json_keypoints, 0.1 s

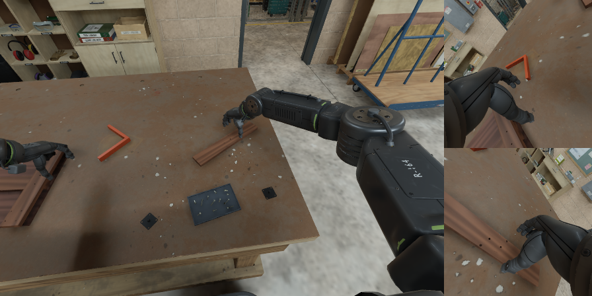R 679 -117 57, 0 0 -100, 83 55 0, 71, tips 13 -3 104, 18 81 106, 3 81 105, -10 82 102, -24 82 89. L 539 430 104, 0 0 -100, -94 34 0, 66, tips 13 0 105, 20 -79 106, 5 -79 106, -8 -34 55, -18 -33 50. Base. Camera 131 -8 593, 65 -8 -76, -12 -99 0
{"right": {"points": [679.6, -117.3, 177.0, 641.4, -142.7, 57.1, 717.6, -92.1, 57.0], "thumb": [12.5, -2.8, 104.2], "index": [17.6, 81.4, 105.7], "middle": [3.4, 81.2, 105.3], "ring": [-10.4, 82.4, 102.2], "little": [-23.8, 82.4, 88.7]}, "left": {"points": [538.7, 430.1, 224.4, 498.6, 444.6, 104.3, 579.4, 415.1, 104.6], "thumb": [12.7, -0.2, 104.6], "index": [20.1, -78.8, 105.7], "middle": [5.4, -78.8, 105.6], "ring": [-8.2, -33.9, 55.0], "little": [-17.7, -33.0, 49.5]}, "base": [0.0, 0.0, 0.000]}

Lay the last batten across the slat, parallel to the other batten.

{"right": {"points": [689.4, -133.5, 160.4, 651.4, -159.5, 40.5, 727.0, -107.8, 40.3], "thumb": [11.8, -2.9, 104.5], "index": [17.6, 81.0, 105.2], "ring": [-10.5, 82.2, 102.3], "little": [-23.7, 82.5, 89.2]}, "left": {"points": [538.8, 430.0, 224.4, 498.8, 444.6, 104.3, 579.5, 415.0, 104.5], "thumb": [12.7, -0.1, 104.6], "index": [20.0, -79.0, 105.7], "middle": [5.4, -78.9, 105.6], "ring": [-8.2, -34.1, 54.7], "little": [-17.7, -33.0, 49.6]}, "base": [0.0, -0.1, 0.000]}
